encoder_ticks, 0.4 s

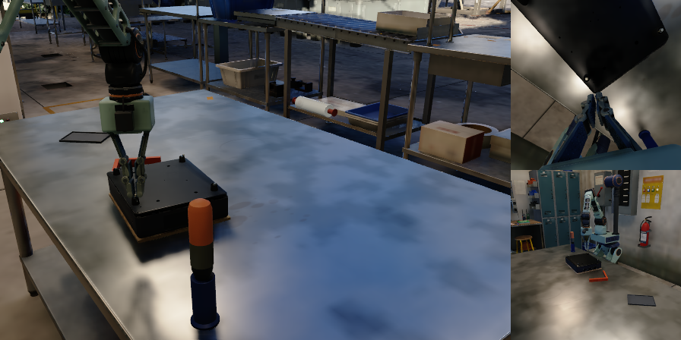R joints -22 32 22 98 -15 57 -8, 416 295 123, -4 -7 -100, 85 -52 0, 4. Torso joints 282. Base. Camera 84 -580 532, 54 75 -38, 81 -59 -1
1800,2407,2298,3167,1879,2699,1951,4,282,0,0,2048

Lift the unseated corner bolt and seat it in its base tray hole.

1804,2394,2302,3159,1885,2717,1946,0,282,0,0,2048
